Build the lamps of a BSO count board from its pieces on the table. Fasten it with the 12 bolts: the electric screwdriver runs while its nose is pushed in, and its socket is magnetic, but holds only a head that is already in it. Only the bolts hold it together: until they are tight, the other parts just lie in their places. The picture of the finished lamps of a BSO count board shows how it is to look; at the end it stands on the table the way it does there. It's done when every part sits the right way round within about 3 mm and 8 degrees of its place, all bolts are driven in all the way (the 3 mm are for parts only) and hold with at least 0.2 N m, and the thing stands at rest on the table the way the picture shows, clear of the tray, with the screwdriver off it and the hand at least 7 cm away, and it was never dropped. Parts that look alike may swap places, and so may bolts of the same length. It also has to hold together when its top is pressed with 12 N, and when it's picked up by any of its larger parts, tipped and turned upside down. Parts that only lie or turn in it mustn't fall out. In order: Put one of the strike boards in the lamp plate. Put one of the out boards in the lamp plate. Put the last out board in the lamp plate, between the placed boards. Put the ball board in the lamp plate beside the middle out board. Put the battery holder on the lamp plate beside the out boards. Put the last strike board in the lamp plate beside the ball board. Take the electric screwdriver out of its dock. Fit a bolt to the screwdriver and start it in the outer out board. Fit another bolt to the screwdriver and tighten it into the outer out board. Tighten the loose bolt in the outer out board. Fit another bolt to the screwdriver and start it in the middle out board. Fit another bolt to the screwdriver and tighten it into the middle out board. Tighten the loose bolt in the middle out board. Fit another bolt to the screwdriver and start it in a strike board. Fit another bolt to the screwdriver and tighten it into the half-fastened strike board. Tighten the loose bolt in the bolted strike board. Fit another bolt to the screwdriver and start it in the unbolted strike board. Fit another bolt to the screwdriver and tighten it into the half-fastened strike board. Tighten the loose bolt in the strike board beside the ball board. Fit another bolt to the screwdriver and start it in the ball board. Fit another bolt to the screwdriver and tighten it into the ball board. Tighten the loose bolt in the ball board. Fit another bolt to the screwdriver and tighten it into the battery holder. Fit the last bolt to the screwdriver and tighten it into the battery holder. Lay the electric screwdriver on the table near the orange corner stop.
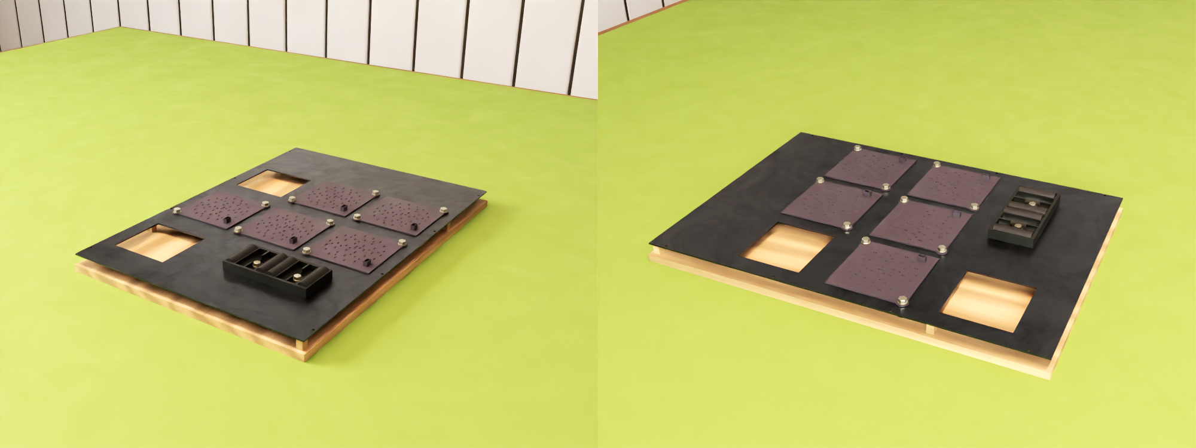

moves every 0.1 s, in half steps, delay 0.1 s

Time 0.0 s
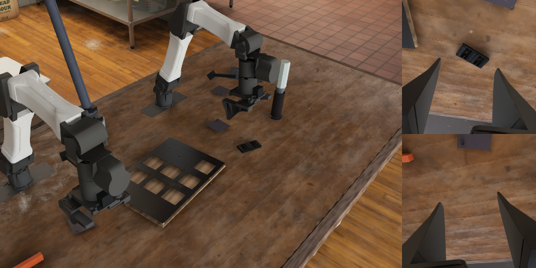C537 R437691424499600502566499576075 L534690535500600499565501576075

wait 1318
L500500502
R498500501500506500500 L499498510500494498500
R493498502498514500500 L498498524500488498500
R490500506498522500500 L497496545499478496500
R487502509498530500500 L496494563500468494500
R487502509496538499500 L495492575500460494500
R489504510496544499500 L493494583500454494500
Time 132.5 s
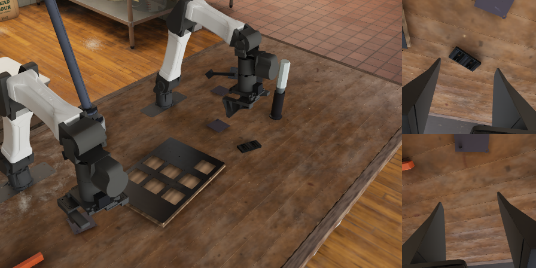C537 R435692425498600502575500566075 L533690542501600500555500584075

R489504512496546499500 L492496587500452494500
R489506512496546499500 L492496589500452494500
R486506513496548499500 L489498590500454494500
R486506513496548499500 L489502590500454494500
R486506513496548499500 L487506590499452496500
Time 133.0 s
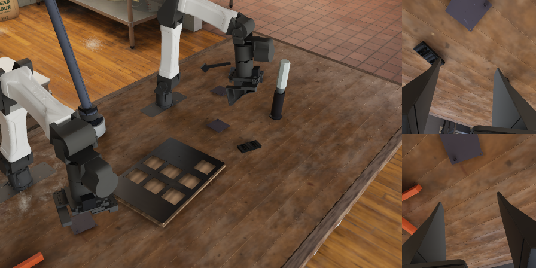C537 R433693428499600502592500538075 L532690560505600500523499597075

R486506513496546499500 L487508590501452494500
R486508513498546501500 L488510588501452494500
R489508512498546501500 L488512586501454494500
R489508512498546500500 L490514586501454494500
R489508512496546499500 L490516586501452494500
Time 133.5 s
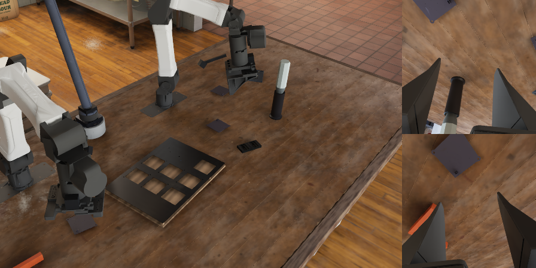C537 R431696432499600501600501502075 L529693580509600503485498599075

R487508511496546499500 L490520586501452494500
R488508514496548499500 L492522587501452494500
R488508514496548499500 L492524587501454494500
R488508514496548499500 L491524584501454494500
R487506511498546500500 L491528584501454496500
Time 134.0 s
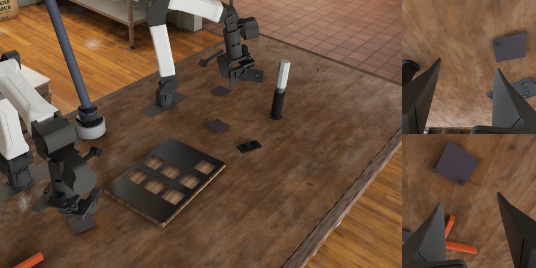C537 R429697434499600500596501472075 L528697596510599507455498589075

R487508511498546500500 L491534584500454498500
R489508512496546499500 L492538579500454498500
R488510514496546499500 L490544570500458500500
R490508514496546499500 L491546553500462500500
R492510515498544500500 L493546535502470500500
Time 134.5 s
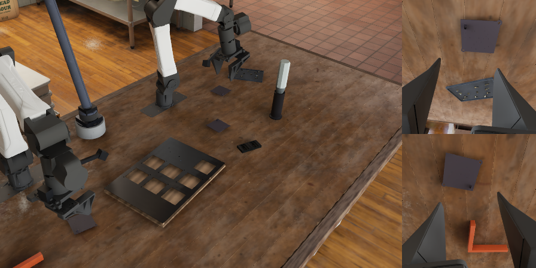C537 R427699438500600499579500439075 L526704613510599512427499569075

R492514515498542500500 L495540519502478500500
R492522515498538500500 L495532511502486500500
R493530513498534500500 L497522505
R494534507498528500500 L497514503500494500500
R497534503498520500500
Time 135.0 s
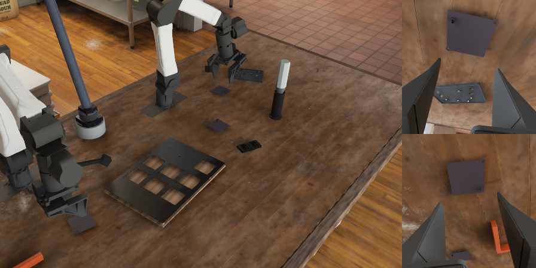C537 R426704440500600500561500421075 L526709616510599513421499562075

R498528501498512501500
R500518502 L496506501
hold
R500506502500502500500
hold
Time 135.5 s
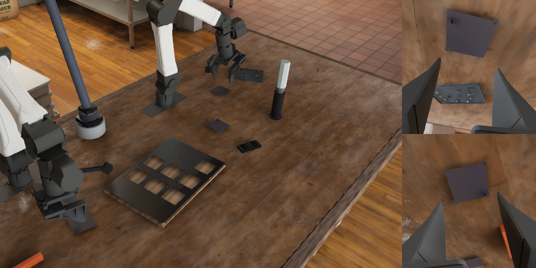C537 R426708441500600499556500417075 L526709616510599513421500561075

hold
hold
R498504500
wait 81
R500504500 L496506499500498502500
R500508500502500500500 L495508495499500504500
R500514500504500499500 L494514490500500506500
R501522502508500500500 L492520483500500508500
R502528500511502499500 L489526477501500511500
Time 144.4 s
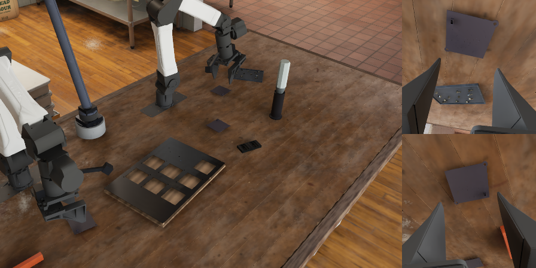C537 R426709441500600501555501417075 L526710614508599513421498562075

R502532500511502499500 L489526477501500511500
R502530500511502499500 L491526479501498511500
R502524500 L493520486502498509500
R501518502506500500500 L494516490
hold
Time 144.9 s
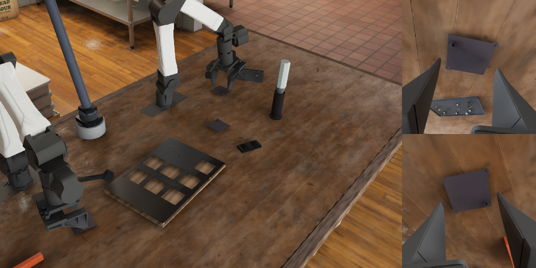C537 R427713440501600506554504416075 L524714611502599514421493561075

R499510504 L497510497501500502500
hold
hold
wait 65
R498508501
R498510501502500500500 L498510500
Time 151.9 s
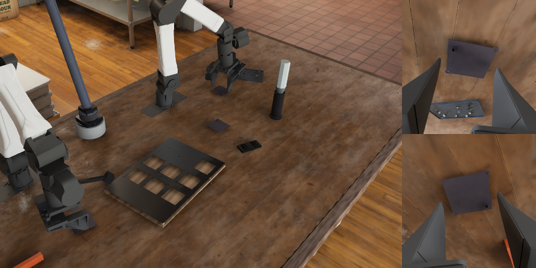C537 R427714440501600507554505416075 L524714610502599514421493561075

R498514501 L500514502
R497518503 L500518502
R497522503 L500520500
R498520501 L498518500
R500518502 L496514499501498502500
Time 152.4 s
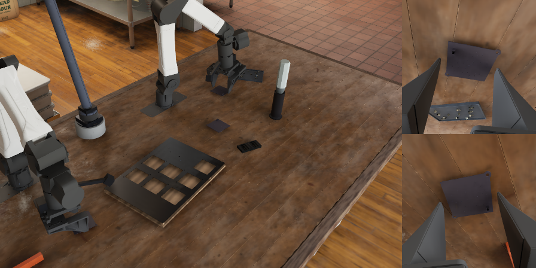C537 R426716440501600507554505416075 L524717611502599514421493561075

R500512502502498500500
hold
hold
hold
R498506501502500500482 L498506500501500502482
hold
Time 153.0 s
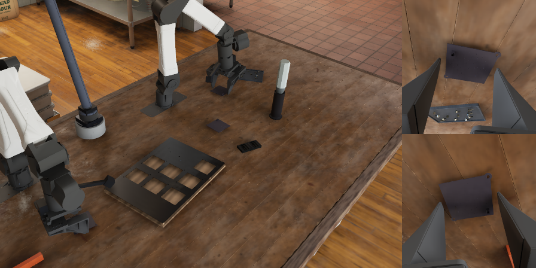C537 R427717440500600507554505416066 L524717611501599514421492561069

L498506500
hold
hold
R500506502502500500496 L498506500500500502496
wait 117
L500494500500502500500
L504478499499506498500
L508462494497514497500
L514450487497522495500
L516448477497530495500
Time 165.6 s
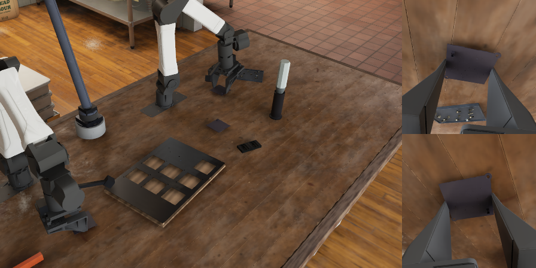C537 R427717440500600507554506416060 L524715610501599513424493564060

L514454462499536498500
L513466450498542500500
L513474441496546501500
L513480439496548501500
L514480437496548501500
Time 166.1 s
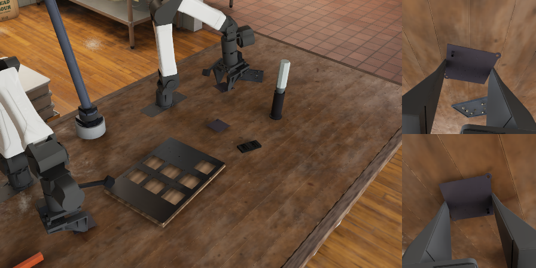C537 R427717440500600507554506416060 L527708601504599510445494583060

L514480437496548501500
L516480438496548501500
L514482437498548501500
L512486435498548501500
L507488432497548503500
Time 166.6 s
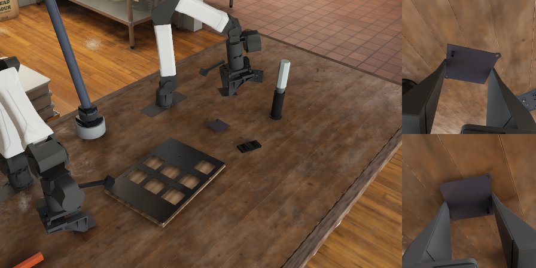C537 R427717440500600507554506416060 L530705589506600506476495597060

L506488429497548503500
L502488426497548503500
L501490424497548503500
L499492423497546503500
L499492421497546503500
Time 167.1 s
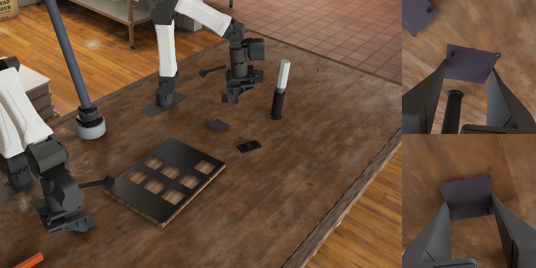C537 R427717440500600507554506416060 L530703573506600502515497599060

L499490421497548503500
L499490421495548503500
L499492421496548501500
L497494421498546501500
L492496419497548503500
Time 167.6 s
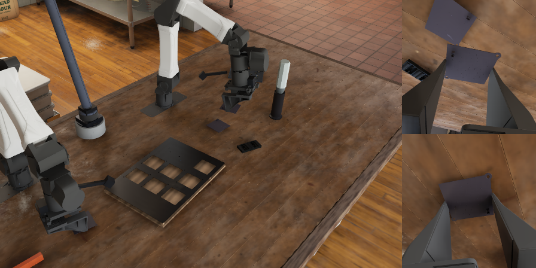C537 R427717440500600507554506416060 L530701558505600499544499590060

L488496418497548503500
L484498417497548503500
L482498417497548503500
L480500418497548503500
L477500420497546503500
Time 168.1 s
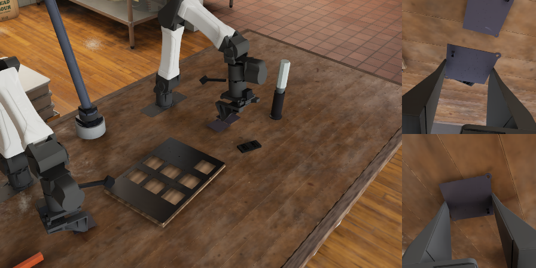C537 R427717440500600507554506416060 L528700542502600496572502569060

L477500420497546503500
L478502418497548503500
L478502418497548503500
L477504420497548503500
L473506421497548503500
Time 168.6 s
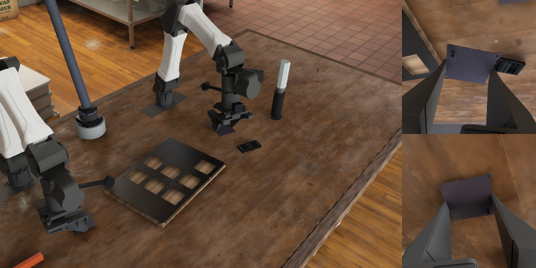C537 R427717440500600507554506416060 L523700524498600493593504537060

L470506422497548503500
L464508421497548503500
L462508422497548505500
L456508423497548505500
L453508426497548505500
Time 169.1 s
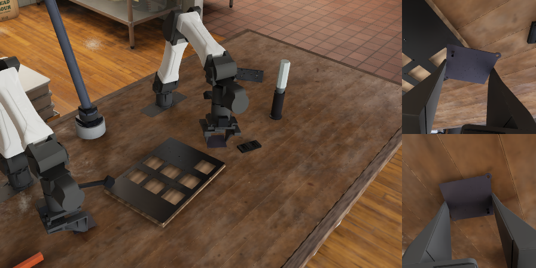C537 R427717440500600507554506416060 L517701510494600493600507507060

L451508426497548503500
L449510423497548503500
L449510423497548505500
L450512427497548505500
L453516432497546505500
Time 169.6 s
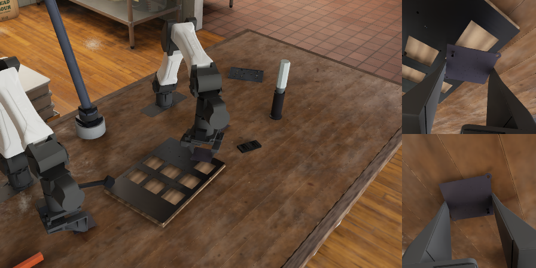C537 R427717440501600507554506416060 L507702493488599494595509469060

L460520438495544505500
L469530451497538505500
L478540465497532503500
L485536480497524503500
L490528489496516501500
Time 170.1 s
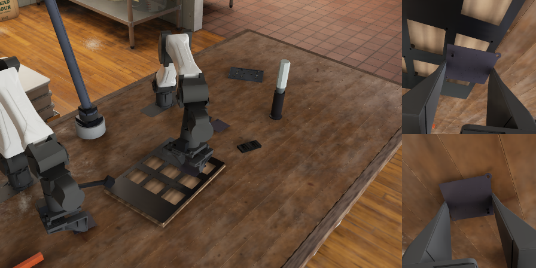C537 R427717440501600507554506416060 L501706484485599494584509447060

L492526500
hold
R498506501 L495504497500504502500
L495504497
hold
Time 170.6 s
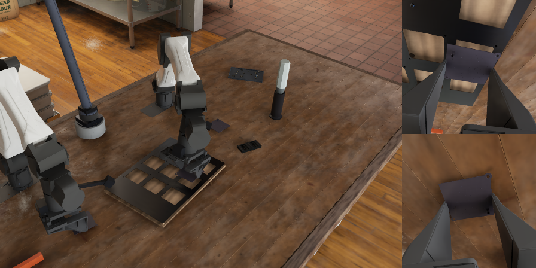C537 R427717440501600507554506416060 L501708484485599494582509443060

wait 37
L497506497
L499508496500500500500
L501512494500500498500
L500516492
L500522492502500499500
L498528493
L498530493502500499500
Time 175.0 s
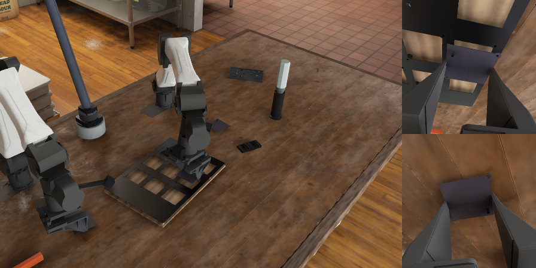C537 R427717440501600507554506416060 L501710483485599494582509443060

L497530497504500499500
L497534503
L497528503
L496524501
hold
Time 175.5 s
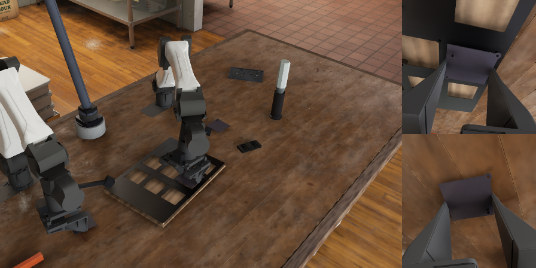C537 R427717440501600507554506416060 L501713483486599495582509443060

hold
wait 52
R500504502
R500492498498496500500 L498508501
R503476495497494497500 L500502500500500500500
R507460498497486497500 L500500500
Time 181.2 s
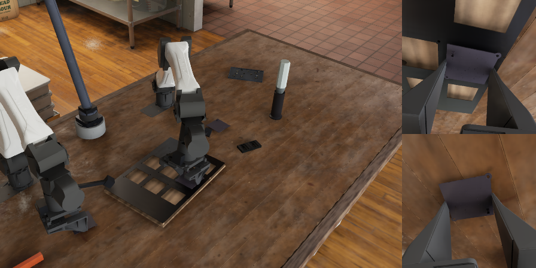C537 R426717440500600507555506417060 L501713483485599495582509443060

R512448503497478495500 L498500500498500500514
R515452508497470495500 L499498498500500498508
R516462517499462498500 L500494500500498498500
R517474523500456498500 L504486501502494499500
R518480525500454498500 L505478505502490499500
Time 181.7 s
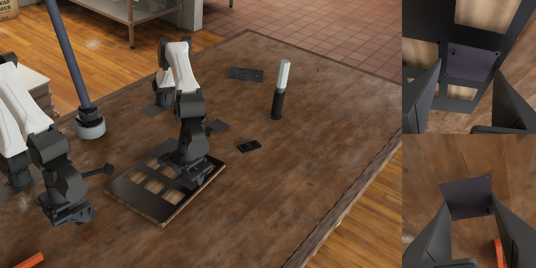C537 R429709443500600507572505431060 L501713483486599496583510445070

R520488528500454500500 L509462515503482497500
R520490528500452500500 L513450530503474497507
R520490528500452500500 L523444549501466494500
R520488528500452498500 L529446565500460494500
R522488528500452498500 L530460584503456495500
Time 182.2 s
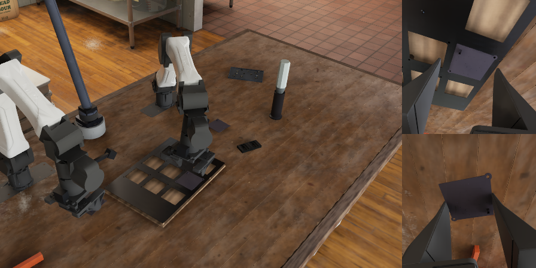C537 R433706450499600507593504463060 L505704491489599495593508464075

R522488528498452500500 L528474592507454496500
R522488528498452500500 L527482596511454497500
R522490528500452500500 L525482597511454497500
R520492528500452498500 L527482598509454496500
R520494526500452498500 L526482600507454496500
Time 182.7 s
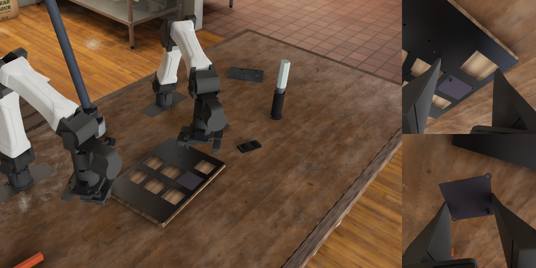C537 R437705455498600506600502493060 L510702509492600499599508493075

R520494528500452498500 L529486598507454496500
R522494528500452500500 L529488596507454498500
R522494528500452500500 L527492596507454498500
R522494528500452500500 L525496595507454498500
R520492526500452498500 L523500595507454496500
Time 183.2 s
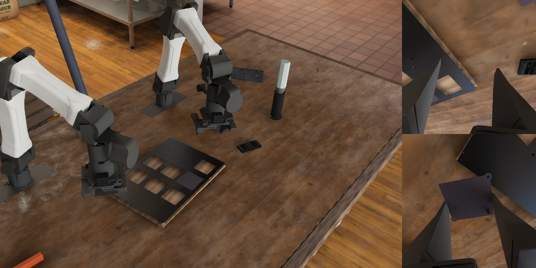C537 R441703462497600506595501531060 L516701531494600503595505530075

R520492526500452498500 L523504595507454496500
R522492526500452498500 L525506595507454498500
R522494528500452500500 L525510595507454498500
R524494529500450500500 L522516590507456498500
R524496529500452500500 L517522579509460498500
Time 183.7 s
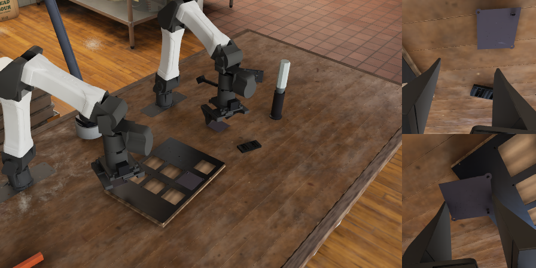C537 R445702467497600505581500559060 L521704548494600506582502557075

R522496528500452498500 L512532559508466500500
R520498528500452498500 L507540539508472500500
R522498528500452500500 L502538523506480501500
R522500528500452500500 L501532513504486501500
R524500529500452500500 L500524508
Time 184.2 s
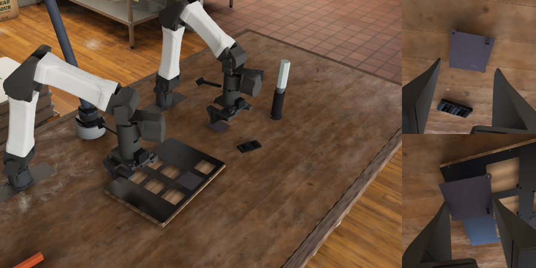C537 R449701473496600505556498583060 L522710556492599508570499571075

R522500528500452500500 L499516506504494501500
R522500528500450500500
R521500530500450500500
R521500530500452500500
R522500528500452498500
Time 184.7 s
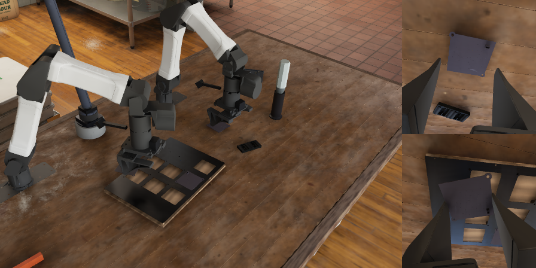C537 R453701480496600504524497597060 L522711556492599509569499572075

R522500526500452498500
R520500526500452500500
R522502528500452500500
R521502530500452500500
R521504530500452500500
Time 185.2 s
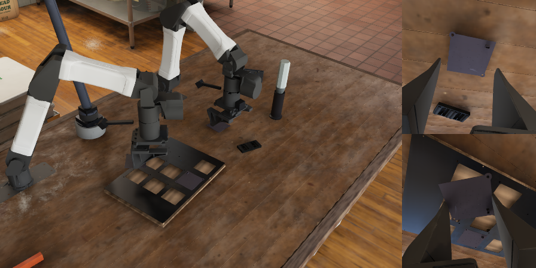C537 R458701486496600504485496599060 L522711556492599509569499572075

R522504528500452500500
R522506528500452500500
R522506528500452500500
R521506530500452500500
R521504530500452500500
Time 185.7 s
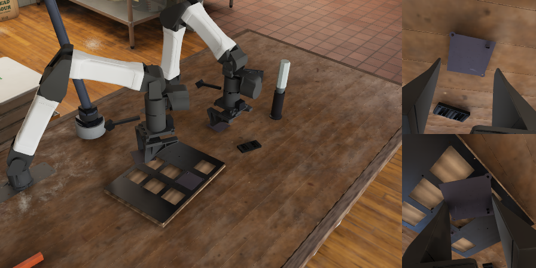C537 R462702492496600503456495590060 L522711556492599509569499572075

R523504531500450500500
R524506529500450500500
R524512527500454498500
R523518522500456498500
R514528516498462500500
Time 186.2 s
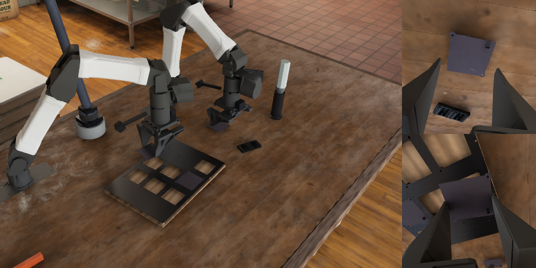C537 R466704498496600503426495567060 L522711556492599509569499572075

R508538510498468500500
R504538507500478500500
R499536504500486502500
R498526501
R498518501497494503500
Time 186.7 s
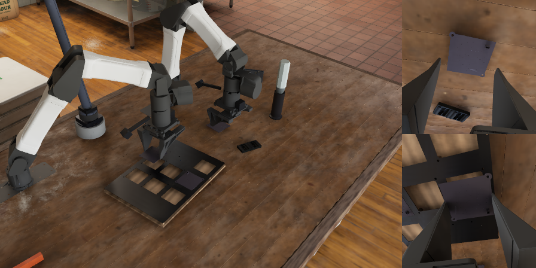C537 R468708499497600503419496558060 L522711556492599509569499572075

hold
hold
R498510501500498502500
hold
hold
hold
hold
hold
hold
hold
hold
hold
hold
hold
hold
hold
hold
hold
hold
hold
hold
hold
hold
hold
hold
hold
hold
hold
hold
hold
hold
L501506504
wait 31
R498514500499500504500 L500508502502500500500
R499520498 L500512502
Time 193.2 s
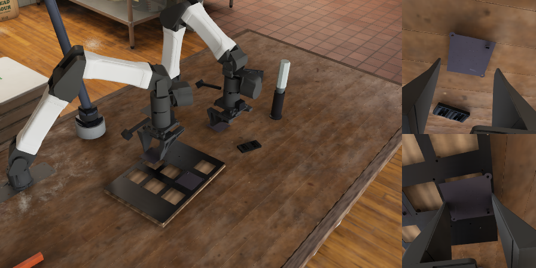C537 R467709499496600502418495557060 L522711556492599509569499572075

R499526498 L499516504501500502500
R501528496499500504500 L497522505501500502500
R501530494 L496526507
R500532492 L496526507502502500500
R500532494 L497524505
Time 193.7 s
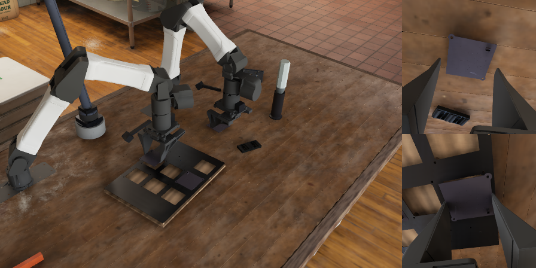C537 R468712499495600502419495558060 L522714556492599509569499572075

R500530494 L497518505
R499526496 L499514506
R499520496
hold
L497508503501502502483
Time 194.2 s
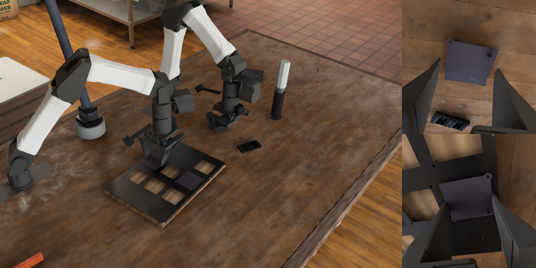C537 R468714498495600502419495558060 L522716556492599508569499572075

hold
hold
L499506506502500500496
hold
hold
hold
hold
hold
hold
hold
hold
hold
hold
hold
hold
hold
hold
hold
hold
hold
L499506504
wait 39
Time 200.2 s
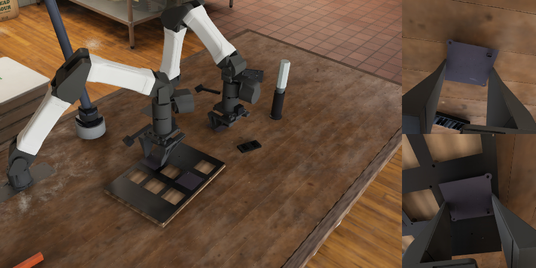C537 R468714498495600502419495558060 L521716556492599509569499572060

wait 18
R499518496499500504514 L499504504
R500510498500500502508 L502490499500500500500
R495504505501500502500 L502474492499498498500
R498498501 L498458483
R498490501502504500500 L493446469
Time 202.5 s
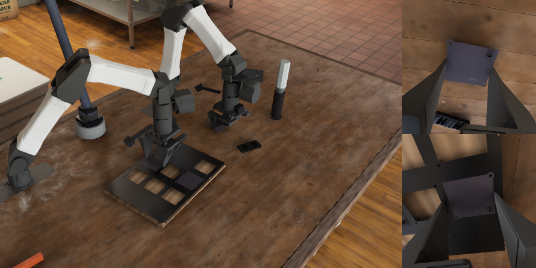C537 R469714498496600502419496558068 L521714556491599509569499572060

R498474501502506499500 L480448448499498496500
R497460497503510497500 L465454427501496496500
R487450480500518498500 L453462410501494496500
R475446461500526498507 L444468397501492496500
R465452433502534499500 L439476392503492497500
